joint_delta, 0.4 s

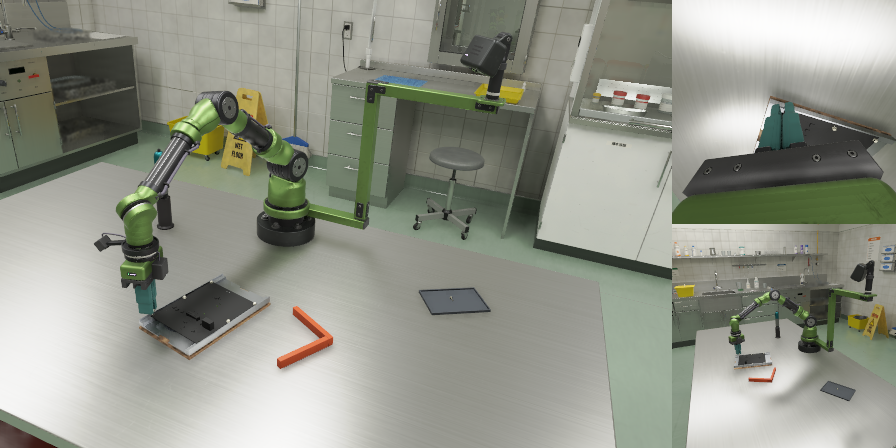R joints 16 47 15 77 -31 68 -125, 515 -59 47, 0 0 -100, -95 -30 0, 6. Camera 1200 601 703, -84 -31 -44, -38 92 7

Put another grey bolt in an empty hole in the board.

R500499501516503484510499
